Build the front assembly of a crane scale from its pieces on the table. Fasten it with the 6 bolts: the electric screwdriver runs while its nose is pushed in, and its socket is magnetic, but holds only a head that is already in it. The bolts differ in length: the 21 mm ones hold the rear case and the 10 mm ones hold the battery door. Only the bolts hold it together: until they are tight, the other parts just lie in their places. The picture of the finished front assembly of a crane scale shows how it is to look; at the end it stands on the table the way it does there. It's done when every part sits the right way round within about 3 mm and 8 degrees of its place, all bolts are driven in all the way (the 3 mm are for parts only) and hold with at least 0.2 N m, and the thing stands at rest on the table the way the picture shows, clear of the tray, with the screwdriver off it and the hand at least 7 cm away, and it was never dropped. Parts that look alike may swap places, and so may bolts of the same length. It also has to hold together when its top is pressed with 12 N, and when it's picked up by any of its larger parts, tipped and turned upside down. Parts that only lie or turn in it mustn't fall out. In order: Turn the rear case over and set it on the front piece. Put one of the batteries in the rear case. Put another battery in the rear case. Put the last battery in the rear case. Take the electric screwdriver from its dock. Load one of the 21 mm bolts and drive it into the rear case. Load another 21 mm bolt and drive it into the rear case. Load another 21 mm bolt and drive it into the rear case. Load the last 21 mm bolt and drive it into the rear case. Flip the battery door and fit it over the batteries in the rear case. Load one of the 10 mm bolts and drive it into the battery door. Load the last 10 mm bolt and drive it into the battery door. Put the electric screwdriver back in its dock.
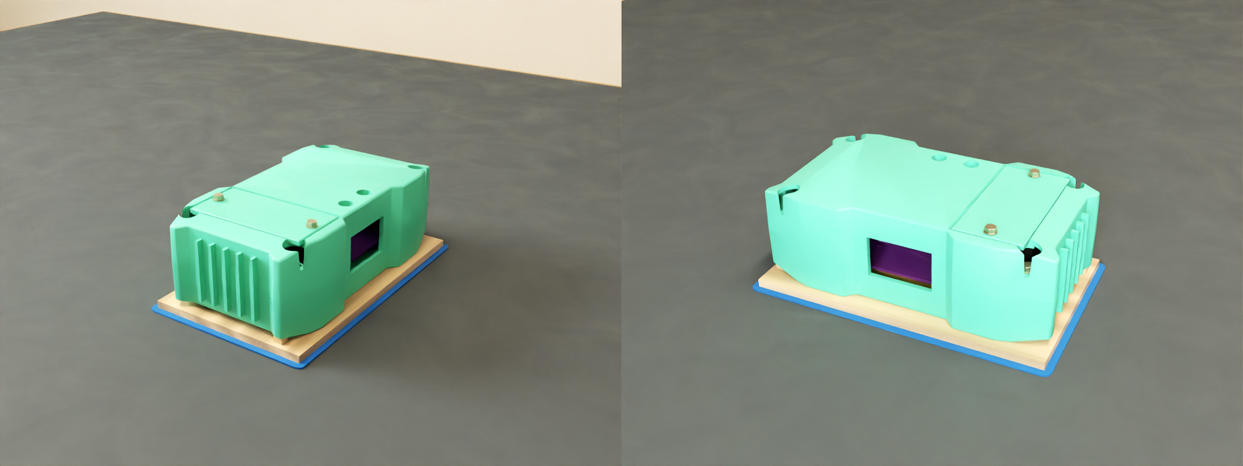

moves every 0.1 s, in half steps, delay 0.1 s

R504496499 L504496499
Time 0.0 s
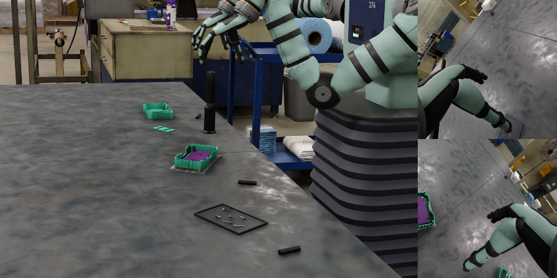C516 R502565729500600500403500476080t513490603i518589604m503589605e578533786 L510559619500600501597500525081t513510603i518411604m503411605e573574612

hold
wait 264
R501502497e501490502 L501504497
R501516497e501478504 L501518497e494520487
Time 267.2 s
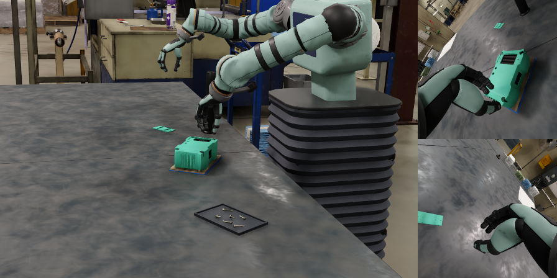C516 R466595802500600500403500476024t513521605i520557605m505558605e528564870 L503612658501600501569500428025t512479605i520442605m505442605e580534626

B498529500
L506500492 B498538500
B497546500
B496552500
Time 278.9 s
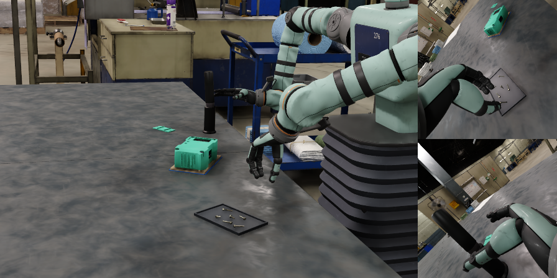C516 R517614780423500436436501577080t513490603i520589604m506590605e579546789 L534612562501600501569500428025t512479605i520442605m505442605e611535531

R469494475
R454496462e475506489
R448496458
R448496458
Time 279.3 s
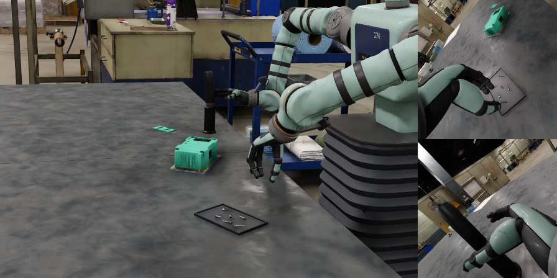C516 R508613773423500436436501577080t513490603i520589604m506590605e576546788 L534612562501600501569500428025t512479605i520442605m505442605e611535531

R458496463
R470496472
R482496483
hold
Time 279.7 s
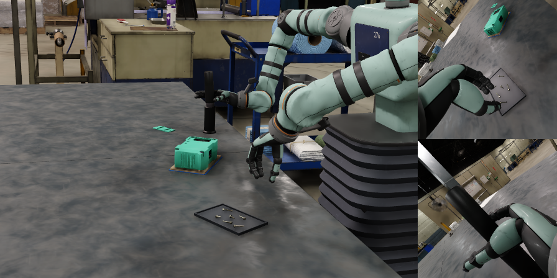C516 R499613766423500436436501577080t513490603i520589604m506590605e572548786 L534612562501600501569500428025t512479605i520442605m505442605e611534531

hold
hold
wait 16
R499496498t500502501i500498501m500497500
R494498494
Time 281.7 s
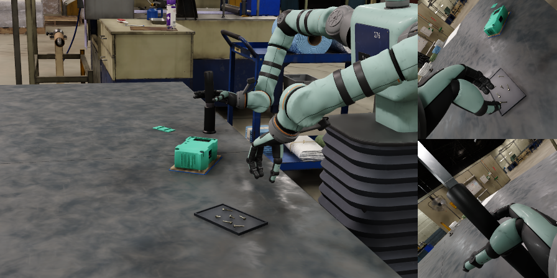C516 R499613766423500436436501577080t513490603i520589604m506590605e572549786 L534612562501600501569500428025t512479605i520442605m505442605e611534531

R490500489t500505501i500497501m500496500
R487498487i500497501m500499500
R486498488t500511502i500495501m500496500
R487498487t501524503i499488502m500488500
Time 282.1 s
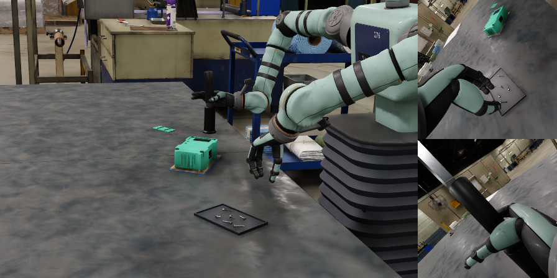C516 R496613764423500436436501577079t512494604i520585606m505586605e571550785 L534612562501600501569500428025t512479605i520442605m505442605e611534531

R491498490t502540500i499480502m500480499
R496498495t502540494i499479500m500479498
Rt502528491i499484498
R502496499t499484499i501499498m500497501
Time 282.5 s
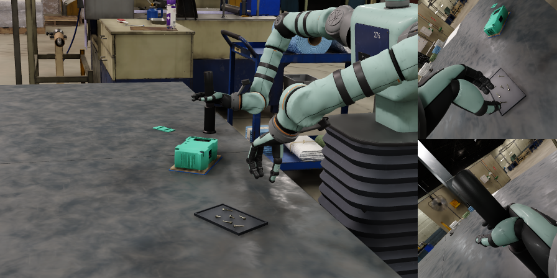C516 R494614762423500436436501577015t514535604i519562607m505565604e569551784 L534612562501600501569500428025t512479605i520442605m505442605e611534531

Rt498490502i502489498m500500501
Rt498489502i501493499m500497501
Rt499496500m500495500
Rt500496500i500495500m500495500
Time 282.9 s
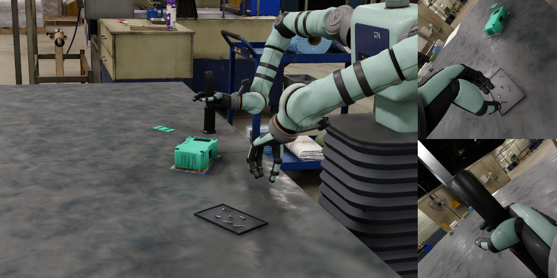C516 R494614762423500436436501577018t513526604i520553605m505561605e569550785 L534612562501600501569500428025t512479605i520442605m505442605e611534531

Rm500495500
Ri500501500m500495500
Rm500495500
Rm500495500
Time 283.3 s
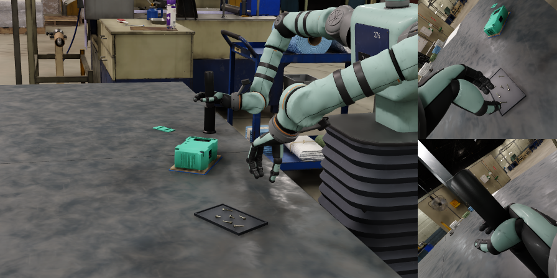C516 R494614762423500436436501577017t513523604i520551605m505555605e569550785 L534612562501600501569500428025t512479605i520442605m505442605e611534531

Rm500495500
Rm500495500
Rm500495500
Rm500495500
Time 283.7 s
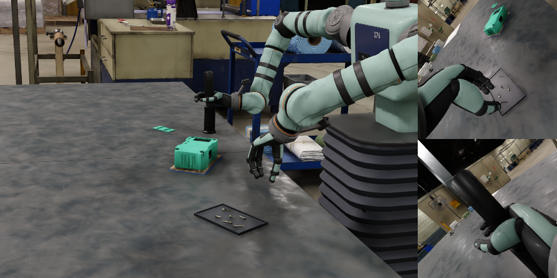C516 R494614762423500436436501577015t513523604i520553605m505549605e569550785 L534612562501600501569500428025t512479605i520442605m505442605e611534531

Rm500495500
Rt500502500i500499500m500499500
Rt501514497i499493498m499495497
Rt503527489i498486495m499489493
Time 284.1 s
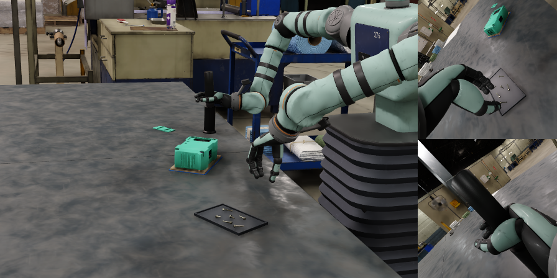C516 R494614762423500436436501577011t513524604i520552605m505544605e569550785 L534612562501600501569500428025t512479605i520442605m505442605e611534531

Rt505536480i497481492m498484489
Rt504526483
Rt503521487i497485493m499491495
hold
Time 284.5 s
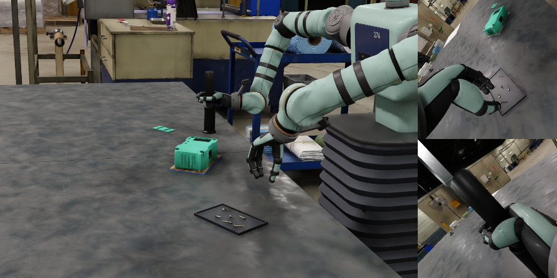C516 R494614762423500436436501577000t514544597i520545603m504532597e569550785 L534612562501600501569500428025t512479605i520442605m505442605e611534531

Rt504519487i496485493m499494497
Rt504520486i496484492m499493496
Rt504521486i496484493m499492496
hold
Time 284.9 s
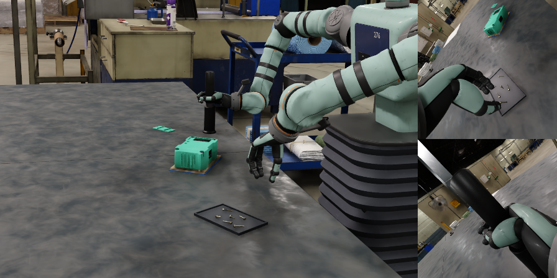C516 R494614762423500436436501577000t513545598i520542603m504531598e569550785 L534612562501600501569500428025t512479605i520442605m505442605e611534531

hold
Rt505521486i496484492m499493495
hold
Rt506521485m499492495
Rt505521485
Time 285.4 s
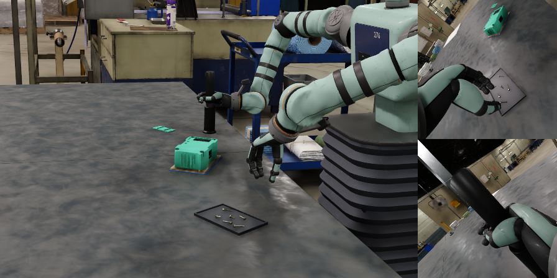C516 R494614762423500436436501577000t513546598i520541603m504530599e569550785 L534612562501600501569500428025t512479605i520442605m505442605e611534531

Rm498492494
Rt505521485
Rm498492494
hold
R502488499i495485492
R502476499
R502462499t505521485
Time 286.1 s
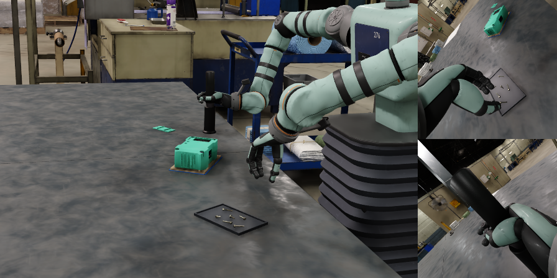C516 R494613762423500436436501577000t513546598i520541603m504529599e570550785 L534612562501600501569500428025t512479605i520442605m505442605e611534531

R504452499
R504442499
R504432499
R503426497
